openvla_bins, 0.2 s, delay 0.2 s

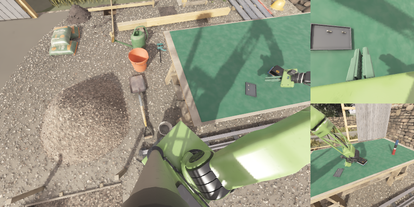R 814 -181 772, -53 -15 83, 15 -99 -8, 6. Base. Camera 713, 0 -36 -93

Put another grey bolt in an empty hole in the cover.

155 109 134 135 147 79 5 128 128 128
